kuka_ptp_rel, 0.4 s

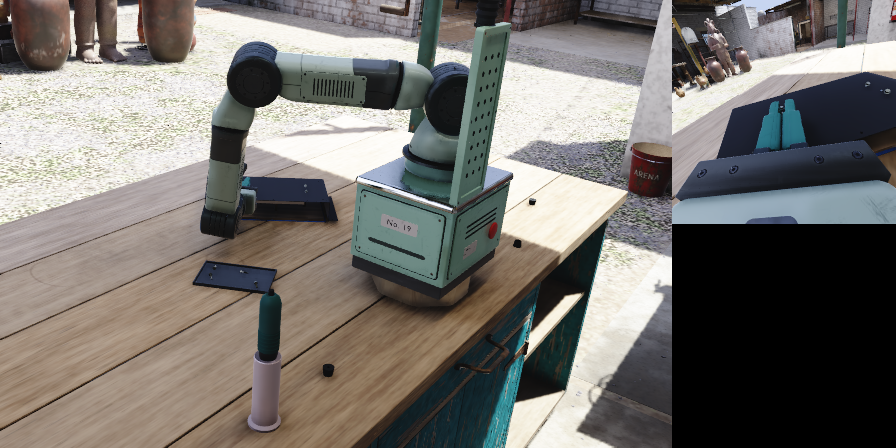R joints -36 82 -8 93 -84 82 -5, 488 -11 834, 49 -87 -2, -87 -49 -2, 6. Camera -594 1245 1478, 50 -77 -40, -82 -57 8

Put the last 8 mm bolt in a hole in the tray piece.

PTP_REL {A1 -0.10, A2 0.14, A3 0.04, A4 -0.07, A5 0.11, A6 0.04, A7 0.07}
GRIP(0.2)
